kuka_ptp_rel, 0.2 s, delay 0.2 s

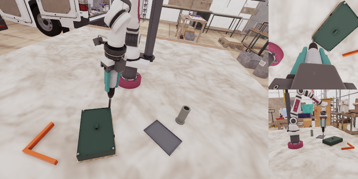R joints -6 14 112 -26 69 -69, 329 7 954, -6 -11 -99, 87 -50 0, 34. Camera 697 155 1258, -78 -12 -62, -23 97 10

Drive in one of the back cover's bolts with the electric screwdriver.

PTP_REL {A1 0.87, A2 -0.63, A3 0.74, A4 0.66, A5 -0.77, A6 -0.55}
GRIP(0.0)
